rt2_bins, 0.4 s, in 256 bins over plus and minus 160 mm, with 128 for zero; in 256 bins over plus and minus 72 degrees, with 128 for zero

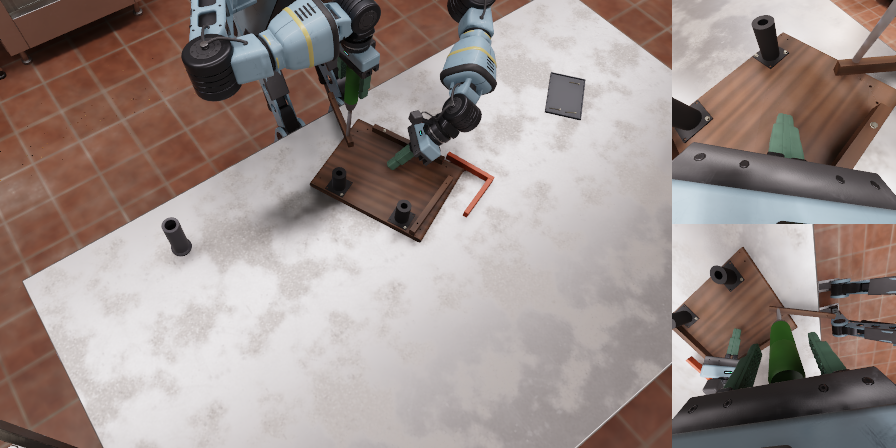R 402 -119 969, -1 -1 -100, -100 -2 1, 66. L 545 -94 792, -24 -71 -67, -81 52 -27, 0. Base. Camera 1117 -696 1961, -39 29 -88, 59 81 1

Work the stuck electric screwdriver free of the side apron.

0 128 128 128 128 128 126 103 128 128 128 128 128 128 254 128 128 128
